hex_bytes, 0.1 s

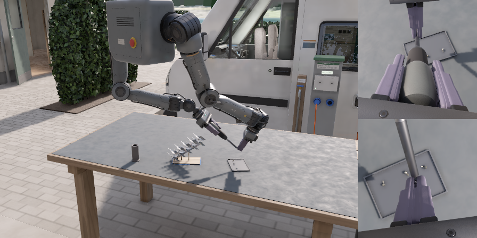R 328 725 1690, -43 89 15, 18 -8 98, 2. L 200 626 1705, 74 67 -8, -33 26 -91, 37. Base. Camera 820, 0 31 95, 100 1 0

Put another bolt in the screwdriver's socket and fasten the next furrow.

800800800800800800FFF7FA8057FE7FF80282EFFF800800800
